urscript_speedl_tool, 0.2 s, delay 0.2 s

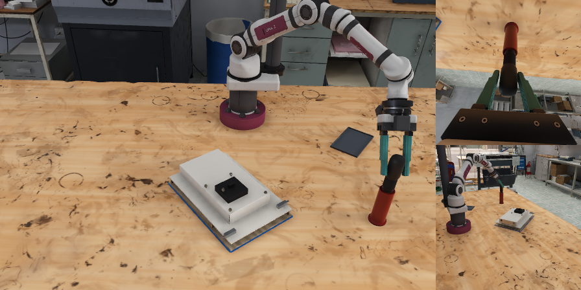R 437 637 756, -2 82 -57, 100 0 -4, 41. Camera 815, 0 60 80, 100 0 0

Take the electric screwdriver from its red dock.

speedl(in_tool([-0.030, 0.000, -0.043, 0.00, 0.00, 0.00]), a=5)
rq_move(171)
